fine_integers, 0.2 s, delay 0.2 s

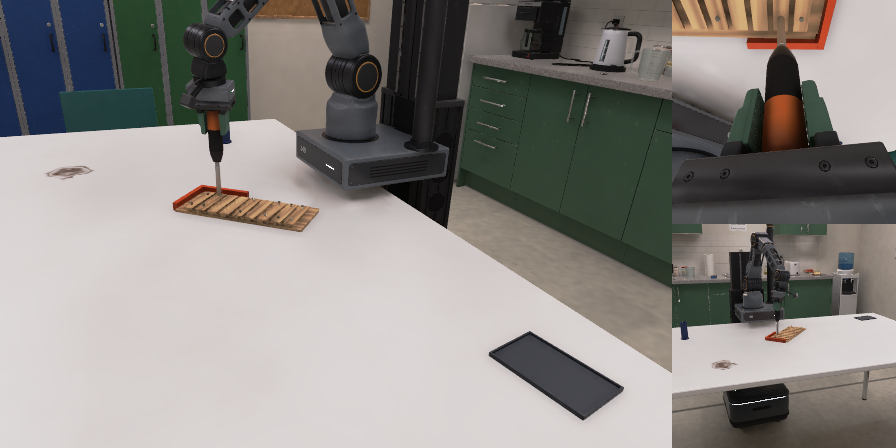R 448 58 186, -8 -13 -99, 86 -51 0, 33. Base. Camera 726 1208 469, -42 -81 -41, -89 45 3
44793,5843,18582,26619,15095,-2015,3310,0,0,0

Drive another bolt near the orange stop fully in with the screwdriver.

44791,5853,18088,26624,15096,-1991,13,2,1,-3
